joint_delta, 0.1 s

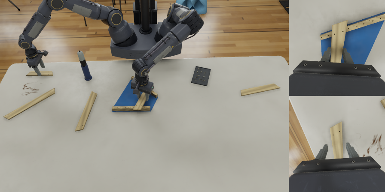R joints 51 38 -25 78 11 48 18, 257 -671 33, 0 0 -100, 100 -4 0, 60. L joints -6 66 31 79 -54 63 -145, 511 -21 47, 0 0 -100, -40 -92 0, 38. Torso joints 480. Base. Camera 1290 19 1011, -63 -3 -77, 0 100 -4

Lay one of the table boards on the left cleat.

L501504497501497496501494 B500500500
